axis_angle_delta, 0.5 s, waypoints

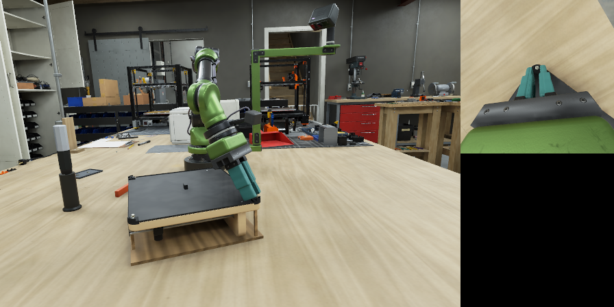R 574 166 100, 18 42 -89, 91 -41 0, 14. Camera 1141 149 301, -98 -4 -20, -3 100 -3

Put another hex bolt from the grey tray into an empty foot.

position: -2.0 -2.8 2.6; rotation: -0.17 0.06 -0.98 7.9; gripper: 1.1
